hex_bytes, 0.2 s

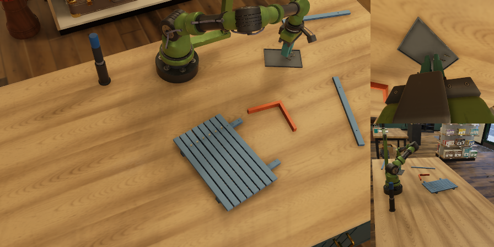R 395 1133 1143, 0 100 1, 64 0 77, 11. Camera 1171, 0 82 57, 100 1 0

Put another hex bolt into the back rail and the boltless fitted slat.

7CA7FB819800800800E29
